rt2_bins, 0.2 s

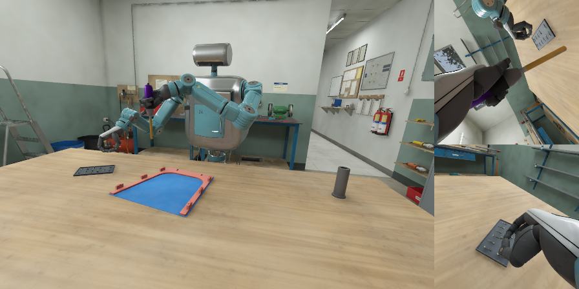R 593 -287 73, 32 38 -87, 76 -65 -1, 0, tips 18 41 106, 19 53 108, 6 45 63. L 615 -59 302, 92 1 -39, 1 100 5, 0, tips 65 -96 79, 21 -34 81, 5 -30 67. Base. Camera 1193 523 353, -89 -39 -24, -41 91 4

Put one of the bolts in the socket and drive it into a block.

0 120 136 137 150 111 132 255 128 128 128 128 128 128 128 128 128 109 102 142 127 127 109 254 128 128 128 129 129 127 128 128 128 128 128 128
